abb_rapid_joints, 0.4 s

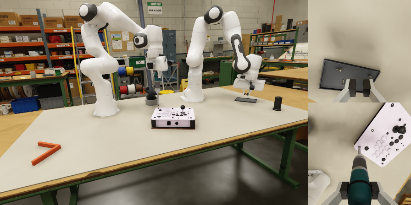R joints 22 -26 31 152 17 52 -60, 296 -46 1028, 1 1 -100, 98 17 1, 34. L joints -47 10 -3 154 4 24 -86, 305 652 830, -7 -12 -99, -53 -84 14, 11. Camera 1278 -384 1172, -91 29 -29, 32 95 -5
T_ROB_R: MoveAbsJ [22.1,-25.9,31.1,151.8,16.8,51.7,-59.8], vmax, fine, tool0;
T_ROB_R: g_MoveTo 33.6;
T_ROB_L: MoveAbsJ [-47.3,9.8,-2.6,153.7,4.2,24.2,-85.7], vmax, fine, tool0;
T_ROB_L: g_MoveTo 11.0;

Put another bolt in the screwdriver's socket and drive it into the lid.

T_ROB_R: MoveAbsJ [22.1,-26.0,31.1,151.6,16.7,52.0,-59.8], vmax, fine, tool0;
T_ROB_R: g_MoveTo 0.0;
T_ROB_L: MoveAbsJ [-54.1,13.7,-2.8,153.0,3.4,13.8,-101.1], vmax, fine, tool0;
